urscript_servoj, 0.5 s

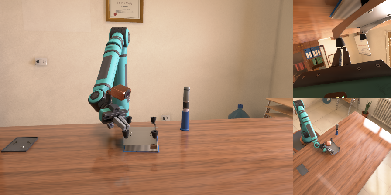R joints 42 -2 131 108 44 -129, 635 -317 103, 96 3 -29, -3 100 0, 6. Base. Camera 1427 -802 418, -78 58 -21, 59 80 2
servoj([0.7338, -0.0339, 2.2780, 1.8825, 0.7598, -2.2499])
rq_move(241)
set_base([0.000, 0.000, 0.0000])

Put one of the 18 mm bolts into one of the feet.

servoj([0.7330, -0.0306, 2.2775, 1.8845, 0.7592, -2.2536])
rq_move(254)
set_base([0.000, 0.000, 0.0001])
